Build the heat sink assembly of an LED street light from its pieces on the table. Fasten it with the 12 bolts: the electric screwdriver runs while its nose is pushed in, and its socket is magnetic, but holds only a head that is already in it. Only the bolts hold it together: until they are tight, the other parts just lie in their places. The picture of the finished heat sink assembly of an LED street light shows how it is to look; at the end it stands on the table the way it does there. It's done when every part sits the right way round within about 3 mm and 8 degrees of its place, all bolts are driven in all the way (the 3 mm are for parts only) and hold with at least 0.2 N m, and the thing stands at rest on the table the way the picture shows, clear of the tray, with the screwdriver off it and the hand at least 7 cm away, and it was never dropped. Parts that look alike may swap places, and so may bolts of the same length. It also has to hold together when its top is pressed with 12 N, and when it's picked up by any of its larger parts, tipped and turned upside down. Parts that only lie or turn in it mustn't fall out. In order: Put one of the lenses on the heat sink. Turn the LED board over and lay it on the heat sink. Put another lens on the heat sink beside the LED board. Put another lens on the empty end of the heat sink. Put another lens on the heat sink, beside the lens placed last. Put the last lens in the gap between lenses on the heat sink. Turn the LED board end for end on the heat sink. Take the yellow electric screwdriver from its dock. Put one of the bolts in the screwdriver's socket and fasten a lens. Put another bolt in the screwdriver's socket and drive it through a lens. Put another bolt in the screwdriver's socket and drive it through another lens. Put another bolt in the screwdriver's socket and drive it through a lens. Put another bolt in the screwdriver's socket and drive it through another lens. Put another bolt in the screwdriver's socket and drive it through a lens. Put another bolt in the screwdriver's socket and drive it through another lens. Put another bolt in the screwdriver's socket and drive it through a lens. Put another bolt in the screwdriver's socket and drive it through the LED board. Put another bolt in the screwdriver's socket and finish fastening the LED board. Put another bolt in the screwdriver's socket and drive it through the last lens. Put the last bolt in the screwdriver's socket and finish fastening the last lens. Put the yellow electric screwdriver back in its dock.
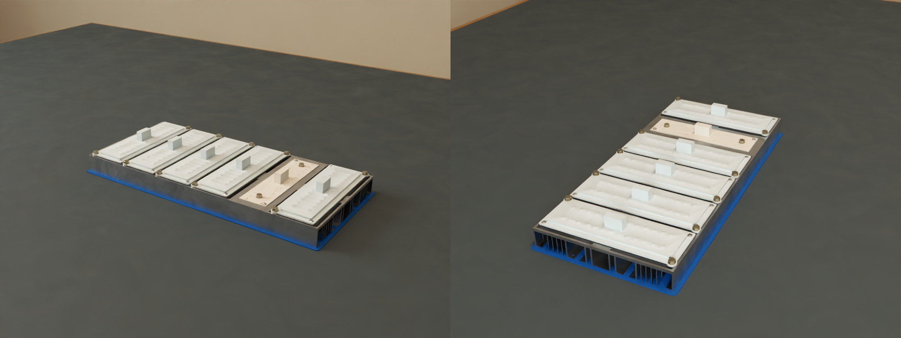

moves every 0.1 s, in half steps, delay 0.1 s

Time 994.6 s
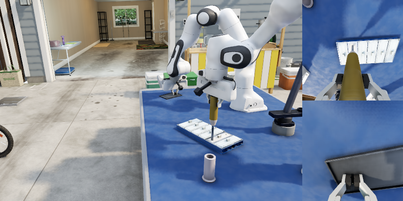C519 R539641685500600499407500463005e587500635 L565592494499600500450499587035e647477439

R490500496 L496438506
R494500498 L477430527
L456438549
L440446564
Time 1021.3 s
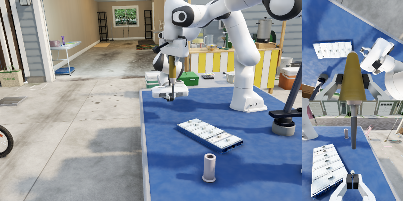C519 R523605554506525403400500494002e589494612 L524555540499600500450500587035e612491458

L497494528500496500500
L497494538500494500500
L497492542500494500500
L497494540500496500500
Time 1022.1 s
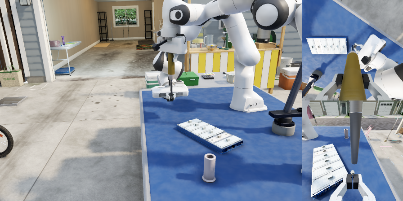C519 R523605554506525403400500494002e589494612 L523554552499600499445500584035e607499466

L500498502
hold
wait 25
L500500502
L504506504
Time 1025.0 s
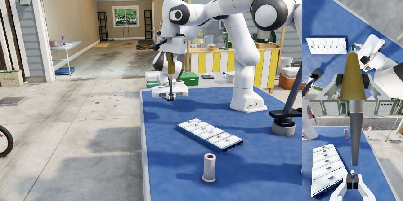C519 R523605554506525403400500494002e589494612 L523554553499600499445500584035e607499466

L506514506
L504516506
L502514502
L500510500
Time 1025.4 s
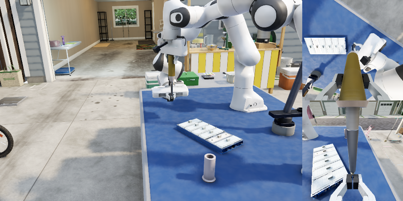C519 R523605554506525403400500494002e589494612 L524557554499600499445500584035e606499467

L500504500
L500504500
L500504500
hold
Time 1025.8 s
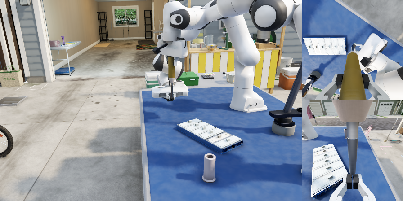C519 R523605554506525403400500494002e589494612 L524559554499600499445500584035e606499467

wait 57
R500500500500500500514
R500500500500500500510
hold
hold
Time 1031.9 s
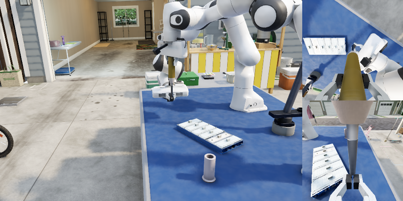C519 R523605554506525403400500494010e589494612 L524559554499600499445500584035e606499467

hold
hold
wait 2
R500500502
R500496514
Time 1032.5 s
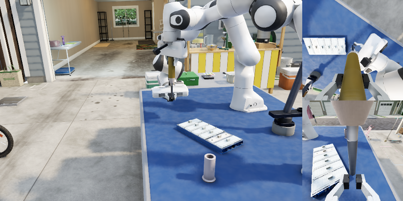C519 R523605554506525403400500494012e589494612 L524559554499600499445500584035e606499467

R497492530 L500498498
R498488554504500496500 L500496486
R502488574510502492500 L505494470
R505490592520504491500 L524496455
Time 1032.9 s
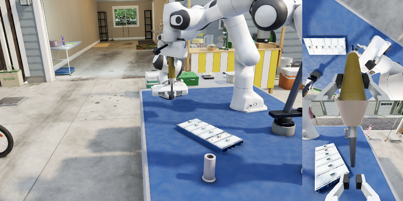C519 R523603562506527404400502494012e592492615 L524559552499600499445500584035e608497465

R509492602528506487500 L548506446
R510492608533508483500 L568516440
R512494610535510481503 L580518439
R512494614537510483500 L586516437
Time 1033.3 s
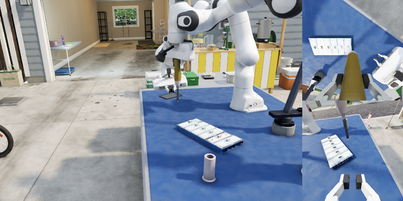C519 R525602581505542409401512500012e599488617 L533561542499600500445499584035e617489457

R512496616535510485500 L590514439
R514498615535512485500 L590512441
R514504613533512485500 L588508441
R512504612532512487500 L588504439
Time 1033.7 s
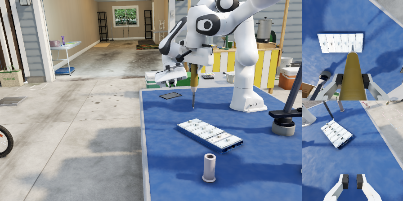C519 R528601605504562422404523513015e607484619 L551565528498600500445499584035e634480447

R512504610530514489500 L588506437
R512504610532516491500 L590512437
R512512610532516489500 L588520439e582500449
R512520610534516489500 L586526439
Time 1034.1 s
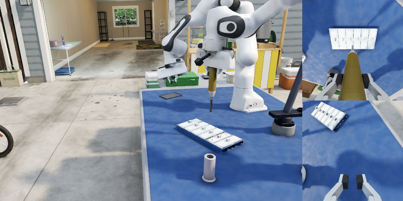C519 R531602629503578437408527529015e611482622 L570567515498600500445499584035e654477437

R514528611534518491500 L584532439
R514538607534520493500 L582538441
R515548605536520493500 L578546445
R515556599536520495500 L561552458
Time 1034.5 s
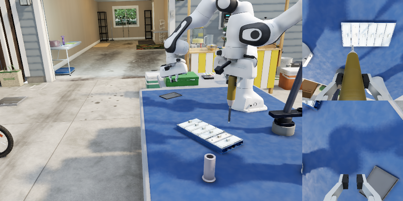C519 R535608652502590457415525547015e610483625 L588575501498600500445499584035e671479426

R513560596534520497500 L543554471
R511566594534522497500 L523542485
R509568592534520499500 L508526496
R509566584530518499500 L500510502
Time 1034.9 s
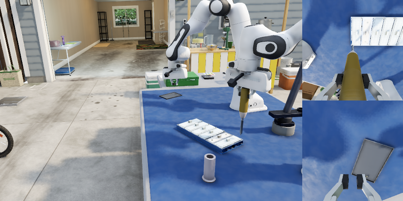C519 R538620673501598479424514564015e602488628 L598586494499600499445500584035e676481421

R509558576526516501500
R506544554520512501500 L500496500
R503532530514508500500
R500516510508504502500 L500498500
